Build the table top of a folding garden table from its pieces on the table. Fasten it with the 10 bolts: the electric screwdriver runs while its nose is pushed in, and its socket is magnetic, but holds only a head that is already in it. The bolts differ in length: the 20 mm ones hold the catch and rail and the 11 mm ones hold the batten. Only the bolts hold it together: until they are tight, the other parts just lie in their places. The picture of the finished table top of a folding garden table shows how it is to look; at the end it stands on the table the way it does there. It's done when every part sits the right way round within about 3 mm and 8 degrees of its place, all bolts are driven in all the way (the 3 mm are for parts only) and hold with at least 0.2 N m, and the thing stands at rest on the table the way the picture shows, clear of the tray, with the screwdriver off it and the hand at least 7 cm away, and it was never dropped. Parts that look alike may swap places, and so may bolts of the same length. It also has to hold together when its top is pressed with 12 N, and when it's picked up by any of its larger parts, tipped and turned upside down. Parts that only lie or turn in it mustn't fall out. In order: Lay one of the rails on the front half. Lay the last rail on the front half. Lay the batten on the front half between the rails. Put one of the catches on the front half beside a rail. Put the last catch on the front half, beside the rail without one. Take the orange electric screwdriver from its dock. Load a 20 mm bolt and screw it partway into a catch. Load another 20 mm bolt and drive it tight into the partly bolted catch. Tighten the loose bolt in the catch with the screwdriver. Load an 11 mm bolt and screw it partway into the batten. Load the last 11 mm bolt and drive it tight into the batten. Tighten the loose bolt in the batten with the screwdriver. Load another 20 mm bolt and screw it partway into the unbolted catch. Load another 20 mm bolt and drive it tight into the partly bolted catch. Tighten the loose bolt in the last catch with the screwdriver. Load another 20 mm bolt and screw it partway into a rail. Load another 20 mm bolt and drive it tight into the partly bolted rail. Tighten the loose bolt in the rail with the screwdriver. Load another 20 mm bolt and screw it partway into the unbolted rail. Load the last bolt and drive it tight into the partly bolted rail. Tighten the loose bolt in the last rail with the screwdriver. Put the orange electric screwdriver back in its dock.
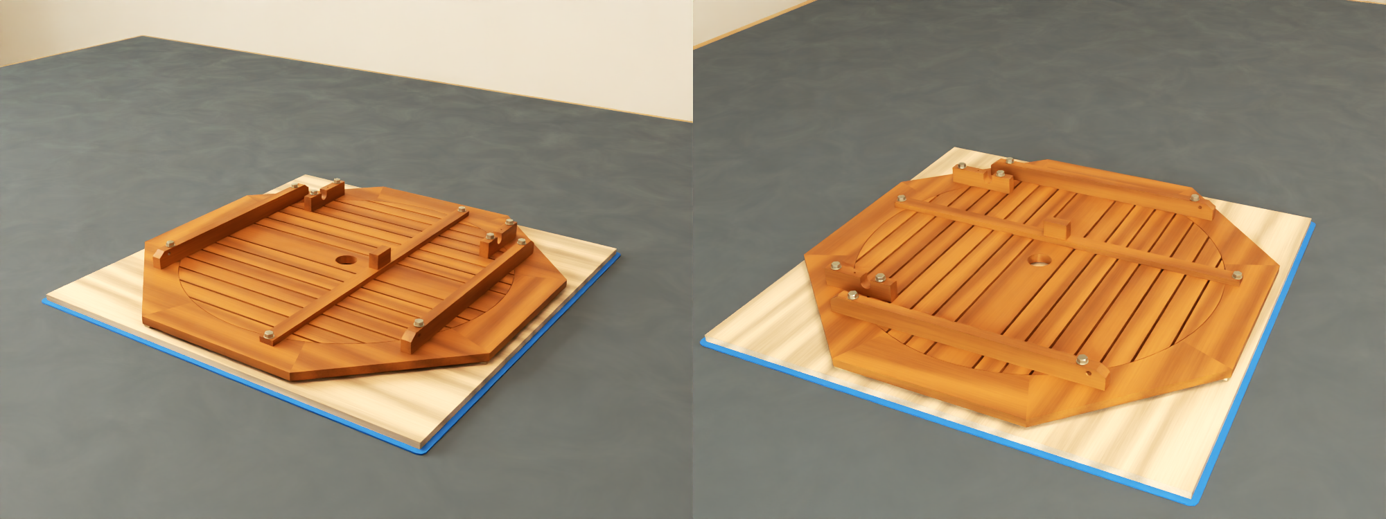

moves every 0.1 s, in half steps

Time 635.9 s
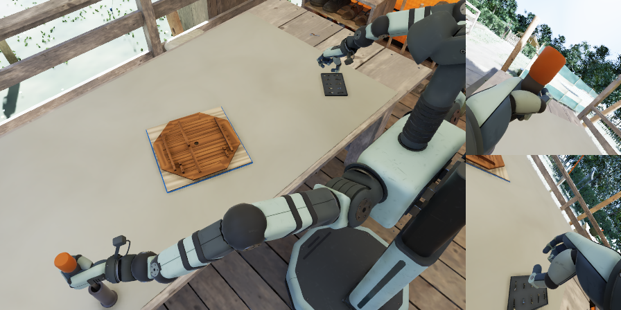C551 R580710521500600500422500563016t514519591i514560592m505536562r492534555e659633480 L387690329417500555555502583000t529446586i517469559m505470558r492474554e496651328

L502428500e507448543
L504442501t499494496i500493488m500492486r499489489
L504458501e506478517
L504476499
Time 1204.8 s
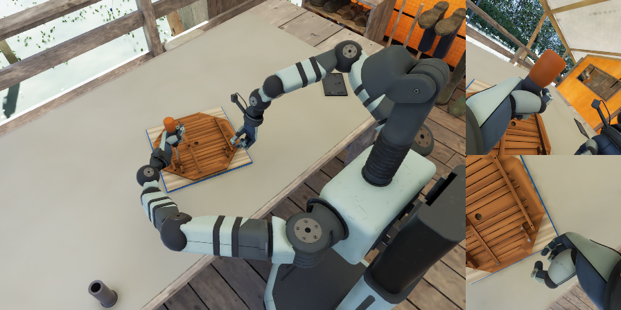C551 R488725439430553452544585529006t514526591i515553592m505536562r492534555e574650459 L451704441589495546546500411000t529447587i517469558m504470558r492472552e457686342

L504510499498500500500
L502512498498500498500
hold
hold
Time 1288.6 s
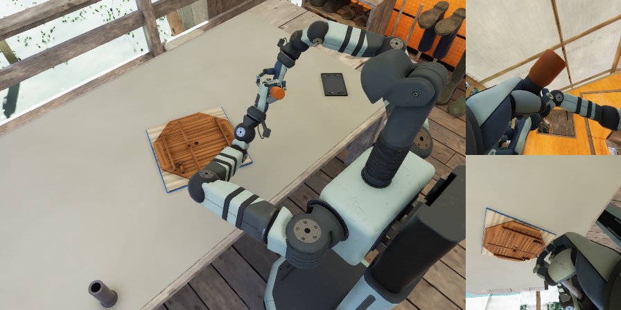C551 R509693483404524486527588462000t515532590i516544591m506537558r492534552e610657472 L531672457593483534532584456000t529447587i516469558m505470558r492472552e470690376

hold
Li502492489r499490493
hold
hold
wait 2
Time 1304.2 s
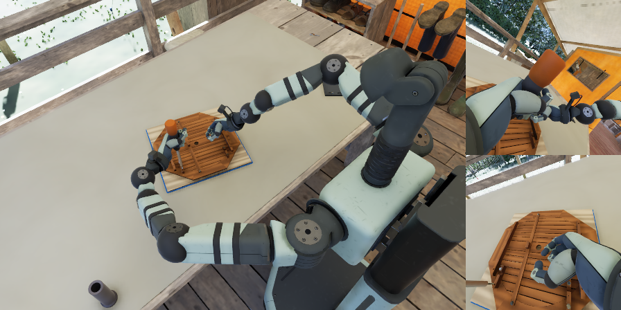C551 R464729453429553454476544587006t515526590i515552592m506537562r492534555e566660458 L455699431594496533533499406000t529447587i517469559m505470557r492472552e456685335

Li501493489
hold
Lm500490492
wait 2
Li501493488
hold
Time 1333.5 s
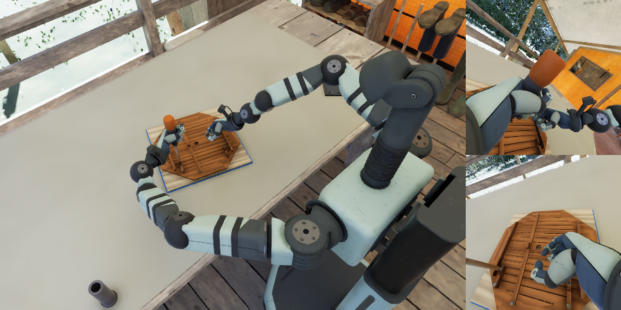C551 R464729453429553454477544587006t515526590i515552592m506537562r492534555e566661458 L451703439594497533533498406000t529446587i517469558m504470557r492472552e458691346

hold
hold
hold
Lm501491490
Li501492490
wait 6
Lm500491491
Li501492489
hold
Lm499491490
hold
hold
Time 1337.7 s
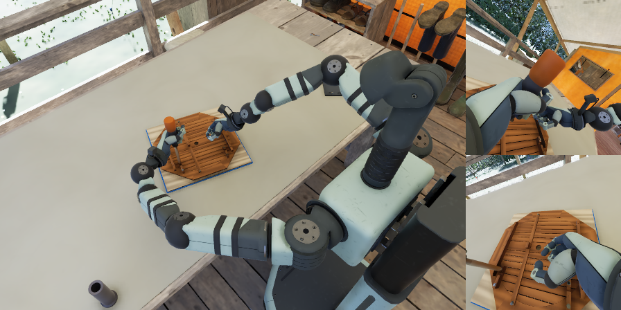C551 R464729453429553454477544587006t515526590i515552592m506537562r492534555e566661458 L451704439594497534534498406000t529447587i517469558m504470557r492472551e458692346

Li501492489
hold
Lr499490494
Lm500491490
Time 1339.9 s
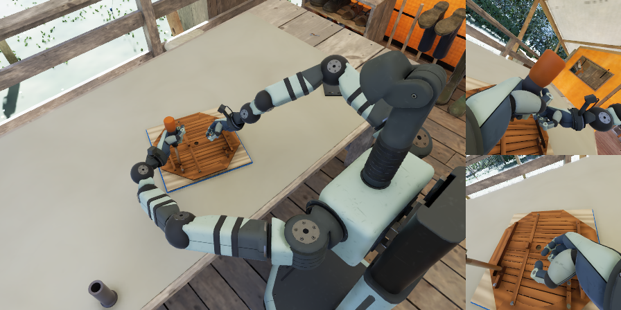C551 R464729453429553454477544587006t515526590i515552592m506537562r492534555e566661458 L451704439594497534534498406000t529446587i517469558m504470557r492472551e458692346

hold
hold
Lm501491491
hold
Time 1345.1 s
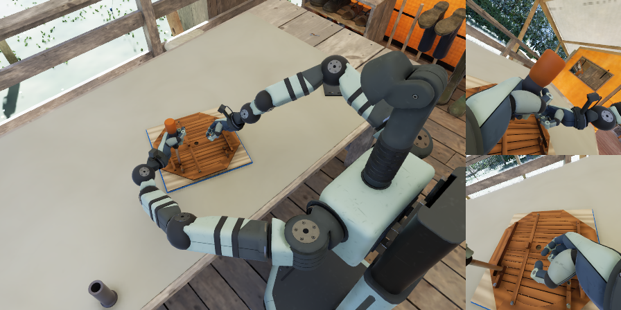C551 R464729453429553454477544587006t515526590i515552592m506537562r492534555e566661458 L452707439594496534534499406000t529446587i517469558m504470557r492472551e458694346

L504506499
hold
hold
hold
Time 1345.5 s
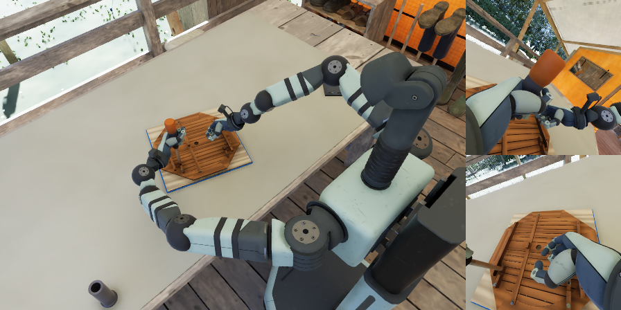C551 R464728453429553454477544587006t515526590i515552592m506537562r492534555e566661458 L451706439594496534534499406000t529446587i517469558m504470557r492472551e458695346

L504500499498502500500
L504494499
L504488501500500500500
L504484501
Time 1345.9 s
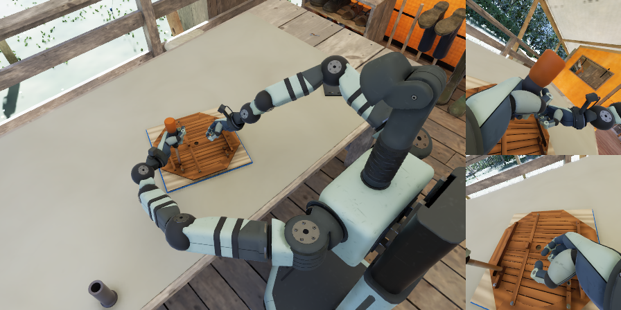C551 R464729453429553454477544587006t515526590i515552592m506537562r492534555e566661458 L452706439594497533533498406000t529446587i517469558m504470557r492472552e458693345

L506470499
L506454499
L506460497
L504472499m501491490
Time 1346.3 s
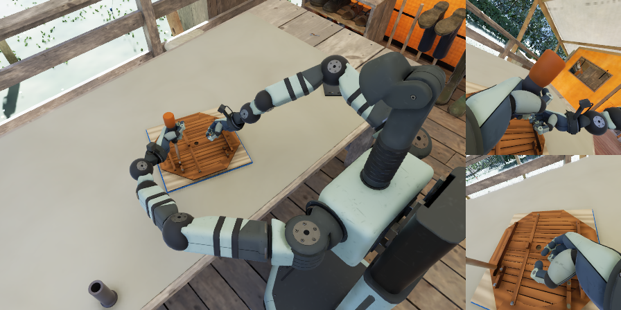C551 R464728453429553454477544587006t515526590i515552592m506537562r492534555e567661458 L452699439594497534534499406000t529446587i517469558m504470557r492472552e457689344

hold
hold
L504496499
hold
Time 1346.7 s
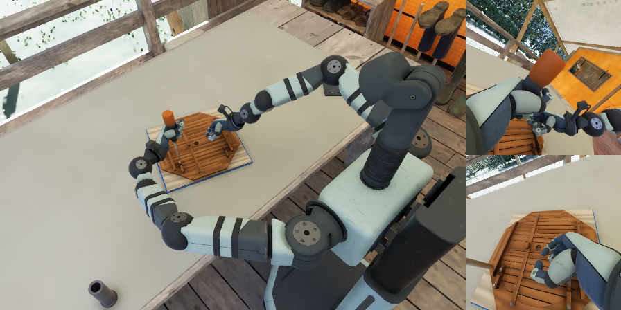C551 R464729453429553454477544587006t515526590i515552592m506537562r492534555e566661458 L452698439594497534534499406000t529446587i517469558m505470557r492472552e457688344

Lm500491490
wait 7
Lm499491490
hold
hold
hold
Li501492489
hold
hold
Lm501491490
hold
hold
Lr499490494
hold
hold
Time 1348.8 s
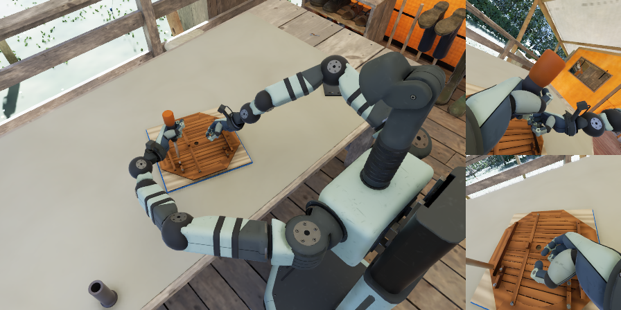C551 R464729453429553454477544587006t515526590i515552592m506537562r492534555e566661458 L452698439594497534534499406000t529446587i517469558m505470557r492471552e457688343

hold
hold
hold
hold
hold
hold
Lr500491493
Lm500491491
hold
hold
Lr499491493
hold
hold
Lm499491490
hold
hold
hold
Lm500491490
hold
hold
hold
Lm501491490
hold
hold
hold
hold
Lr499491493
hold
Li502492489
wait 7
Lm499491490
hold
Li501492489
Lr500491493
hold
hold
hold
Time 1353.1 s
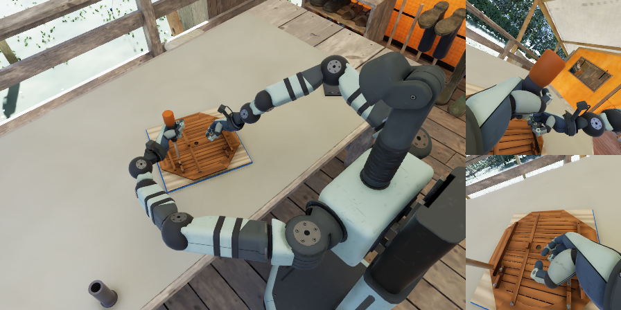C551 R464729453429553454477544587006t515526590i515552592m506537562r492534555e566661458 L452698439594497534534499406000t529446587i517469558m505470557r492472551e457688343

Lm501491490
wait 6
Li501492489m500491491
hold
hold
hold
Lr499490493
hold
hold
Lm499491490
hold
hold
hold
Lr499490494
hold
hold
Lm501491491
hold
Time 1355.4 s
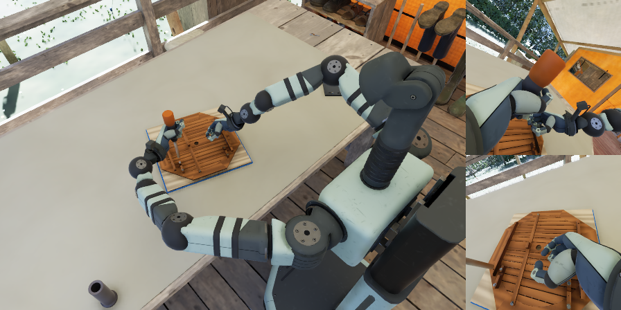C551 R464729453429553454477544587006t515526590i515552592m506537562r492534555e566661458 L452698439594497534534499406000t529446587i517469558m505469557r492472552e457688343

Lr499491493
Lm500491490
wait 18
Lr500491493
hold
hold
hold
hold
hold
hold
hold
hold
R504498501t500502500i500498500
R509498505t500502499i500498499
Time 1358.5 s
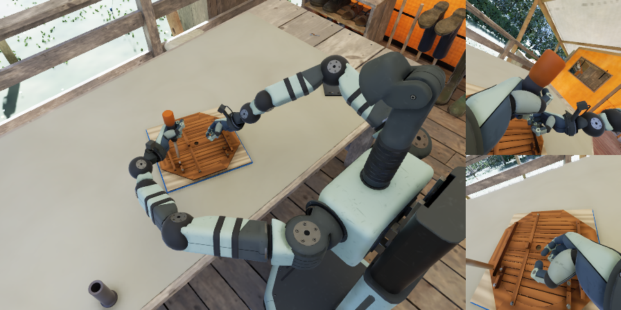C551 R464729453429553454477544587005t515527590i515551592m506537562r492534555e566661458 L452698439594497534534499406000t529446587i517469558m505470557r492472552e457688343

R519498512502500498500m500500498r500500499
R533498522505500495500r500500498
R546500532507502491500m500500498 Lr499491493
R563500546509502489500r500501498
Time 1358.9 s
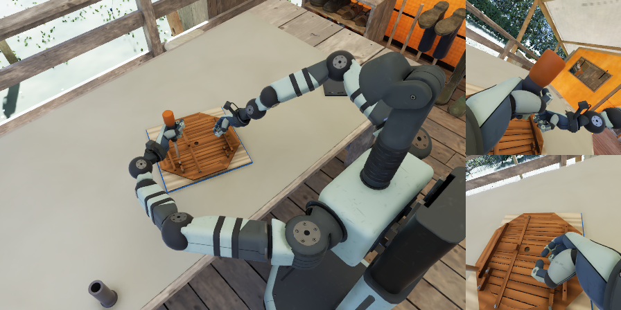C551 R470729458431557456479542588003t515528589i515550591m506537560r492534554e571659460 L452698439594497534534499406000t529446587i517469558m505470557r492472552e457688344

R573502556510502487500m500500499
R577502558510502485500
R577502558510502485500t500501500
R577500558510502485500
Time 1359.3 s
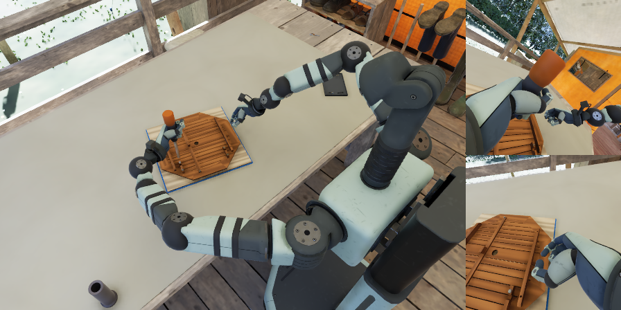C551 R488730472438568462485537592003t515528589i515550591m506537559r492535553e581654463 L452698439594497534534499406000t529446587i517469558m505470557r492472551e457688344

R577502556512500485500
R577502556512500485500i500499500
R577502558510502485500
R577502558510502485500
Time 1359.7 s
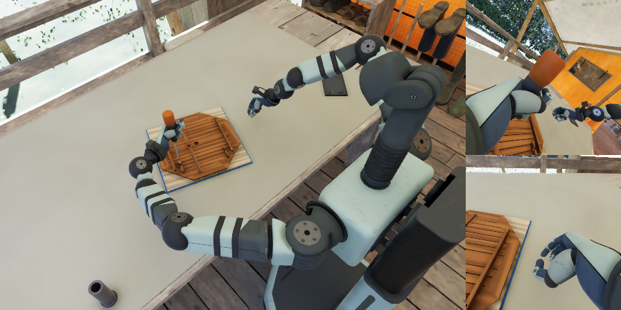C551 R502731483444577468489531594002t515529589i515550591m506537559r492535553e591650466 L452697439594497534534499406000t529446587i517469558m505470557r492472551e457688343

R577502556512502485500t500500501i500501501m499500502r500499503
R575502556512502485500
R575502558510502485500
R577502560510502485500m500500502e537502511
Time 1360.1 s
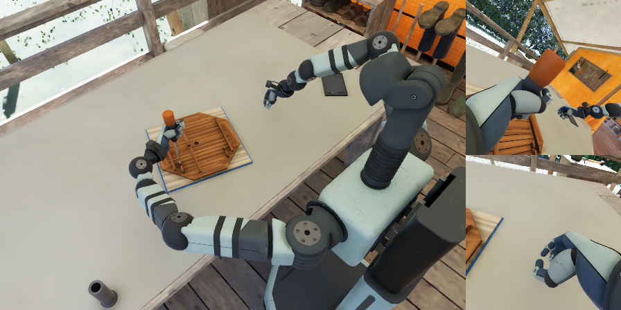C551 R521732498454586476494524597002t515529590i515551592m505537561r492534555e600648466 L452698439594497534534499406000t529446587i517469558m505470557r492472551e457688344

R575502562512502487500
R573504560512502487500
R571502560512502485500
R571500558510502485500
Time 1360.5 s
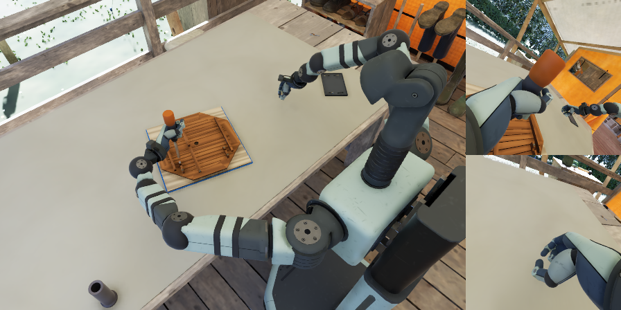C551 R537733511463591484497516599002t515529590i515551592m505537563r492534555e608648468 L452698439594497534534499406000t529446587i517469558m505470557r492472551e457688344

R573504556510502485500
R575502556512502485500
R577500558512502485500
R577502558512502485500
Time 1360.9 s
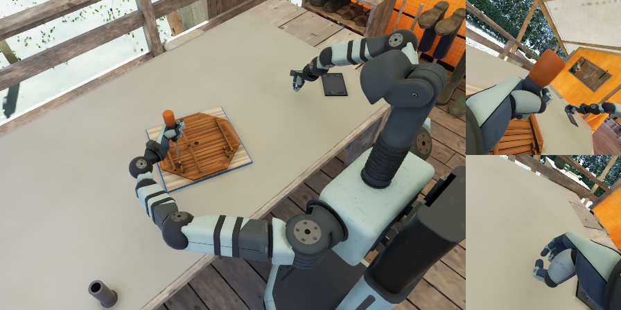C551 R553734524473596492500508600002t515529590i515551592m505537563r492534555e614648468 L452697439594497534534499406000t529446587i517469558m505470557r492472551e457688344

R577502558512502485500
R575502556512502485500
R574504554510502485500
R575504556510502487500
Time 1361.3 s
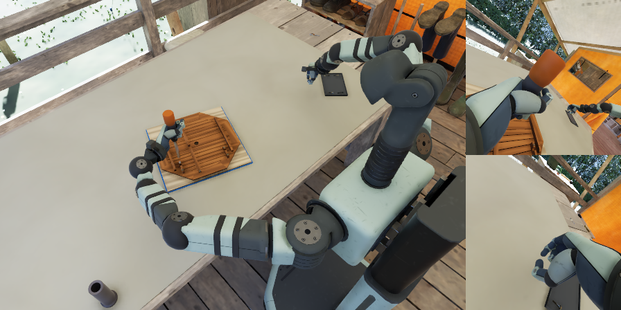C551 R567735535482598499501501600002t515529590i515551592m505537563r492534555e618649468 L452697439594497534534499406000t529446587i517469558m505470557r492472551e457688344

R577506558512502487500
R575506556512502485500
R573504556512502485500
R571502556512502485500
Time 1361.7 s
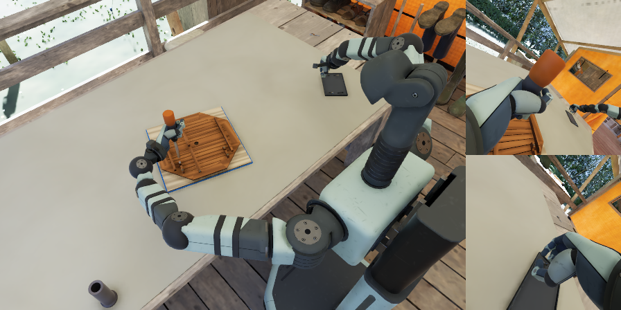C551 R584736549493599507502493600002t515529590i515551592m505537563r492534555e620653470 L452697440594497534534499406000t529446587i517469558m505470557r492472551e457688344

R568504551510502487500e502528512
R548516536507502491500 Lr499490494
R530532520505502495500
R513532508
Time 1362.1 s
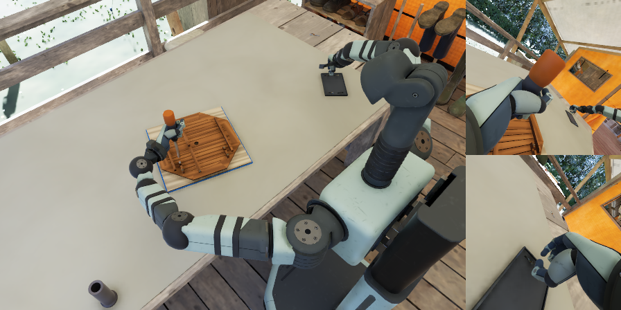C551 R595740557500599512503488599002t515529590i515551592m505537563r492534555e620658472 L452697440594497534534499406000t529446587i517469558m505470557r492472552e457688344

R504522501
R501510496502500500500
hold
Lr499491493
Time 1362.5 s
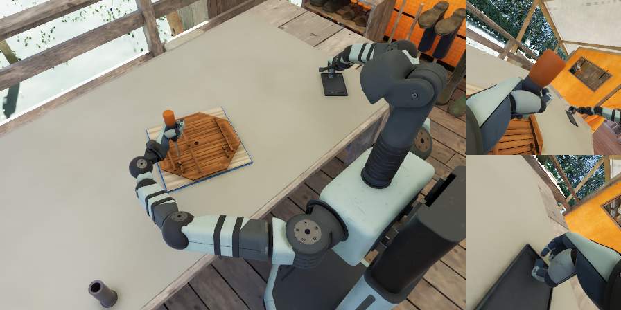C551 R595744557501599513503487599002t515529590i515551592m505537563r492534555e620660473 L452697440594497534534499406000t529446587i517469558m505470557r492472552e457688344

hold
hold
Lm499491490
hold
hold
hold
Lm500491490
hold
Lm501491490
Lr500491493
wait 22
Lr499491493
hold
Lm499491490
hold
R498498498
R494502499 Lm500491490
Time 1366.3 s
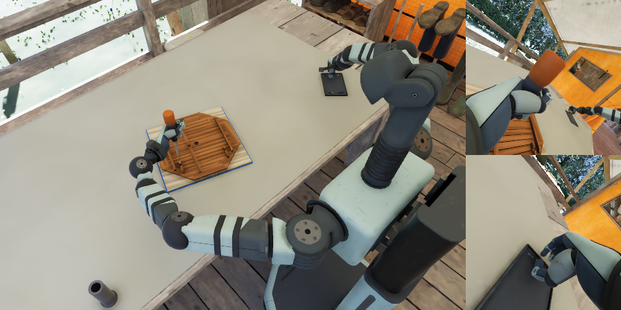C551 R595744558500599513503487599002t515529590i515551592m505537563r492534555e620660473 L452697440594497534534499406000t529446587i517469558m504470557r492472551e457688344

R492506499
R492510499 Lr499490494
R494510499
R496510499
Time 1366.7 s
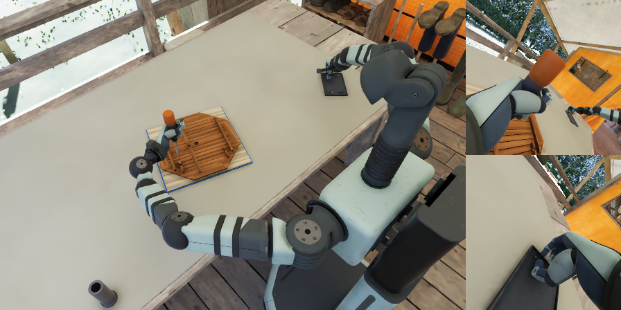C551 R593746558500599513503487599002t515529590i515551592m505537563r492534555e618662474 L452698440594497534534499406000t529446587i517469558m504470557r492472552e457688344

hold
R500502498 Lm501491490
hold
hold
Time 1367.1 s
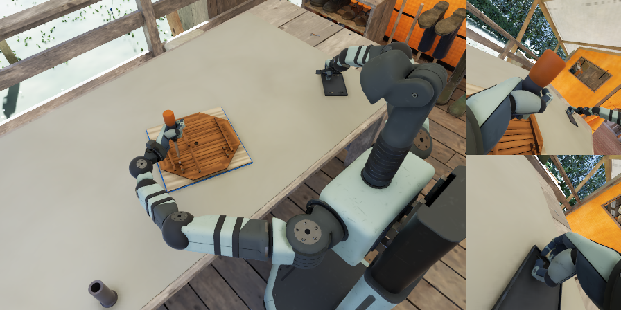C551 R593747558501599513503487599002t515529590i515551592m505537563r492534555e617663474 L452697440594497534534499406000t529446587i517469558m505470557r492472552e457688344

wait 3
Lr499491493
Lm500491490
hold
R502498498
Lr500491493
hold
hold
R502500498
hold
R501498496
R501500494
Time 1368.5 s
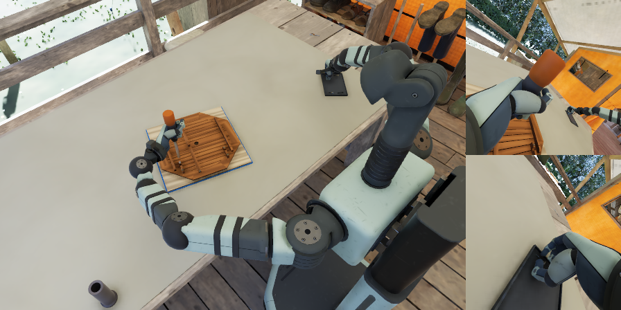C551 R593747558501599513503487599002t515529590i515551592m505537563r492534555e617663474 L452697440594497534534499406000t529446587i517469558m505470557r492472551e457688344

R501500492i500499500
R501500490
hold
hold
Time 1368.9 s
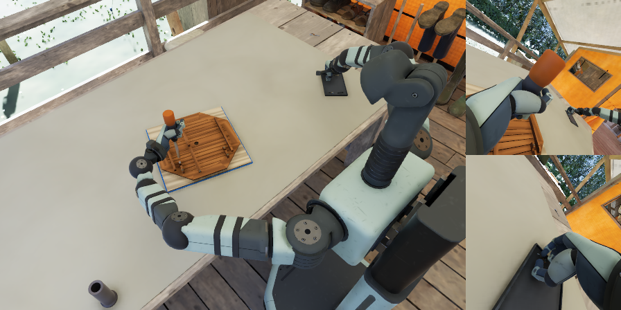C551 R593748557500599513503487599002t515529590i515550592m505537563r492534555e618662474 L452697440594497534534499406000t529446587i517469558m505470557r492472551e457688344

hold
hold
Rt500503500i500496500 Lm499491490
Rt500504500i501495500
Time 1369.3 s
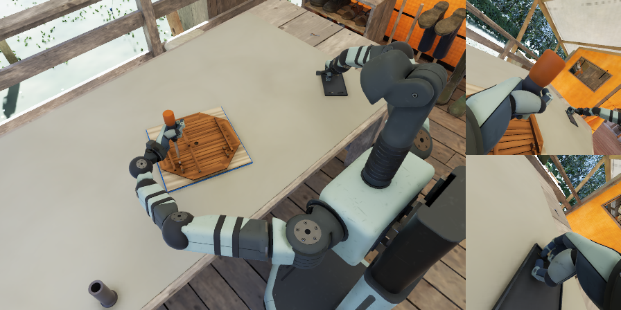C551 R593748557500599513503487599001t515529590i515549592m505537563r492534555e618662474 L452697440594497534534499406000t529446587i517469558m505470557r492472551e457688344

Rt500504500i501495500
Rt500504500i501495500
R500500498
Rt500499500i500499500 Lm500491491
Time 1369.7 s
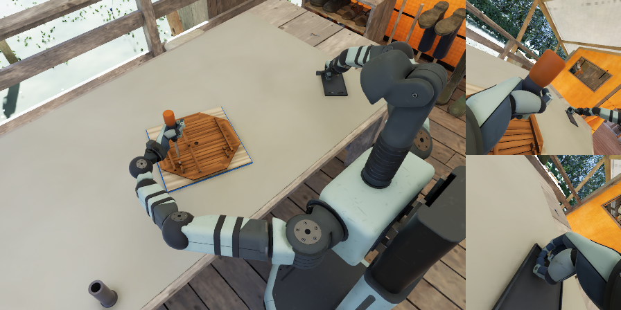C551 R593748557500599513503487599000t515533591i516544592m505537563r492534555e617662474 L452697440594497534534499406000t529446587i517469558m504470557r492472551e457688344

Rt500501499i500497498m500500499r500500499
Rt500503498i500496497m500500497r500500497
Li502492490m501491490r499490494
Rm500500497
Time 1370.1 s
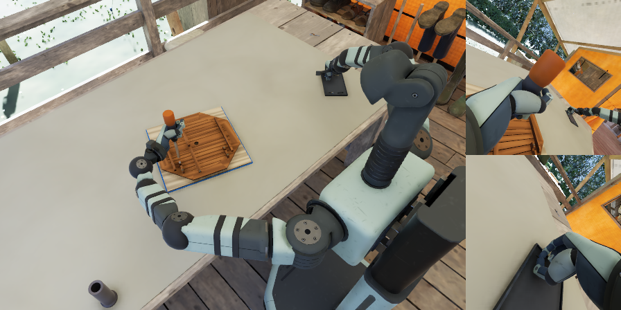C551 R593748557500599513503487599000t515533590i516544592m505537561r492534554e617662474 L452697440594497534534499406000t529446587i517469558m504470557r492472551e457688344

Rt501504498m500500497r500500498
Rr500500498
Rm500500497r500500498
Rr500500498 Lr499491493
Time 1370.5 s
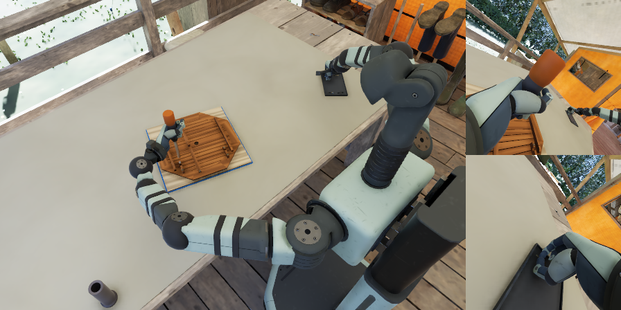C551 R593748557501599513503487599000t515533590i516544591m505537557r492534551e617662474 L452697440594497534534499406000t529446587i517469558m505470557r492472552e457688344

Rm500500498r500501498 Li501493489
Rm500500498
hold
Rr500501499
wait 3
Re452484498 Lm499491490
